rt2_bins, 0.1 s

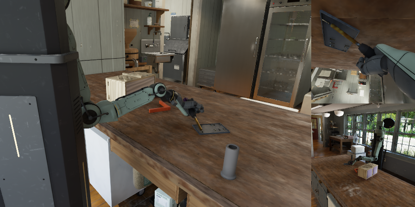R 369 -593 87, 11 -98 16, 36 -11 -93, 0, tips 44 76 123, 27 49 78, 7 48 78, -13 45 71. Base. Camera -622 -312 425, 95 -3 -32, -3 -100 2

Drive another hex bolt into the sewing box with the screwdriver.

0 127 128 129 128 128 128 255 128 128 128 128 128 128 128 128 128 128 128 128 128 128 128
